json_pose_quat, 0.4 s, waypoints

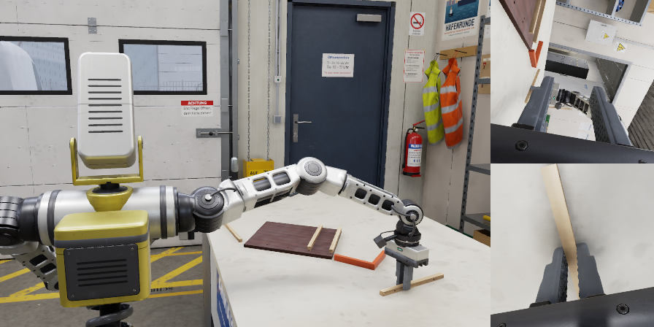R 37 -769 776, 0 0 -100, 97 26 0, 12. L 340 -281 898, 0 -100 0, 1 0 100, 40. Base. Camera -881 -129 1301, 96 -20 -17, -20 -98 0
{"right": {"position": [0.037, -0.769, 0.776], "rotation": [0.001, 0.608, 0.794, 0.000], "gripper": 0.012}, "left": {"position": [0.340, -0.281, 0.898], "rotation": [0.706, 0.708, 0.002, -0.002], "gripper": 0.040}, "base": [0.000, 0.000, 0.000]}

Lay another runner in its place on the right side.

{"right": {"position": [0.037, -0.769, 0.784], "rotation": [0.001, 0.607, 0.795, 0.000], "gripper": 0.000}}
